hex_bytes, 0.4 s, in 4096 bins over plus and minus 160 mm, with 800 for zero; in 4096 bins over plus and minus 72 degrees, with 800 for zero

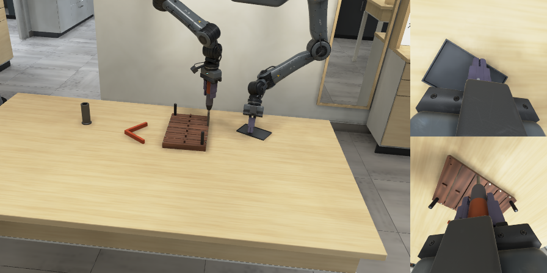R 62 697 1684, 1 100 2, 63 1 -77, 34. L 269 871 1673, -11 86 -51, -98 -1 19, 2. Base. Camera 893, 3 48 88, 100 -6 0

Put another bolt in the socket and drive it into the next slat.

80C7E083A7EA7EA7FDFFF800800800800800800FFF800800800
